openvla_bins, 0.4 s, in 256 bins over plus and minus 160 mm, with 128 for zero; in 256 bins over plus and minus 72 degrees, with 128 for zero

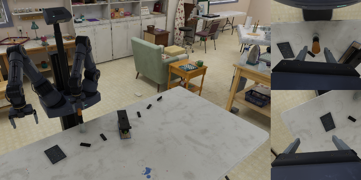R -655 203 1201, 0 87 50, 93 -18 31, 110. L -418 142 1489, 0 87 50, 87 -24 42, 56. Base. Camera 1081, 1 -87 -50

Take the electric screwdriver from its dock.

128 128 128 128 128 128 255 128 156 144 128 121 124 129 128 128 128
